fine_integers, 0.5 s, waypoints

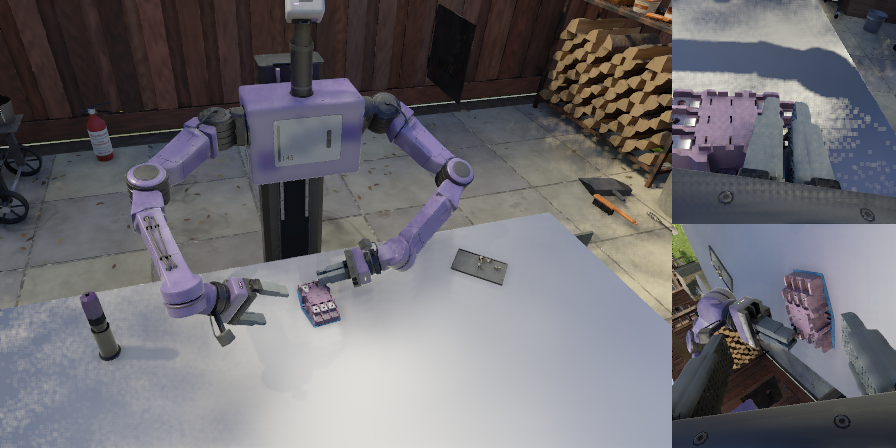R 590 -203 140, -16 82 -54, -3 -55 -83, 86. L 452 -43 56, -12 -95 -27, -99 12 1, 10. Base. Camera 1320 -309 958, -74 25 -62, 29 96 4
59005,-20260,13988,-21489,-602,1921,8583,45212,-4273,5580,13055,-14715,9806,989,0,0,0

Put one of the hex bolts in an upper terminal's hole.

59002,-20258,13988,-21488,-602,1922,8583,45200,-4264,5521,12988,-14688,9879,2491,0,0,5
